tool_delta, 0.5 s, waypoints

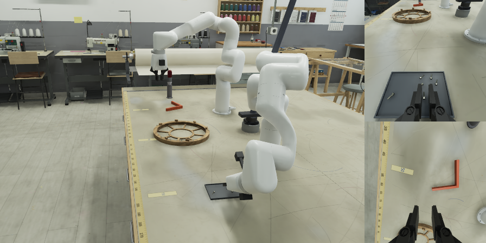R -141 414 1906, 0 100 0, 89 0 45, 24. L 206 597 934, -13 57 81, 99 0 16, 12. Camera 645, 1 35 93, 100 -2 0

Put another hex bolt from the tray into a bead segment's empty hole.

R500500500 L485498511505500496500
